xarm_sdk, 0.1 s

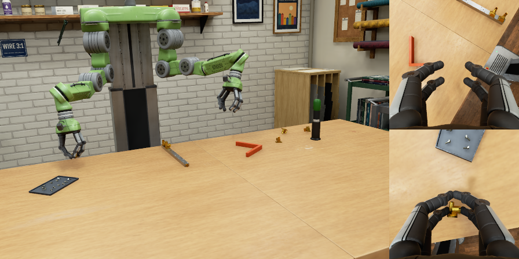R 532 -384 820, 20 5 -98, -31 -94 -11, 0, tips 19 -6 146, 18 4 146, -18 18 146, -18 -15 146. L 505 336 930, 21 -37 -91, -87 -50 0, 40, tips 18 28 146, 18 -28 146, -18 -28 146, -18 28 146. Base. Camera 1951 -372 1242, -91 33 -25, 36 93 -5
right.set_servo_cartesian([532.4, -384.0, 820.1, -173.5, -10.1, -19.2])
right.set_gripper_position(0)
right.move_thumb(18.5, -6.4, 145.6)
right.move_index(18.4, 3.7, 146.4)
right.move_middle(-18.4, 17.9, 145.8)
right.move_ring(-18.4, -15.5, 145.9)
left.set_servo_cartesian([505.4, 335.8, 930.5, 179.9, -25.1, -60.2])
left.set_gripper_position(267)
left.move_thumb(18.4, 27.9, 146.2)
left.move_index(18.4, -27.7, 146.3)
left.move_middle(-18.4, -27.6, 146.5)
left.move_ring(-18.4, 28.2, 146.4)
base.move(0.0, 0.0, 0.0)

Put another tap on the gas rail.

right.set_servo_cartesian([557.3, -393.7, 821.9, -166.8, -28.7, -12.7])
right.move_thumb(18.5, 8.6, 137.5)
right.move_index(18.4, -20.3, 132.0)
right.move_middle(-18.4, -5.1, 135.6)
right.move_ring(-18.4, 7.3, 135.3)
left.set_servo_cartesian([505.5, 335.6, 930.5, 180.0, -25.1, -60.2])
left.set_gripper_position(268)
left.move_thumb(18.4, 28.1, 146.1)
left.move_index(18.4, -28.0, 146.2)
left.move_middle(-18.4, -27.4, 146.5)
left.move_ring(-18.4, 28.1, 146.3)
base.move(-0.1, 0.0, 0.0)
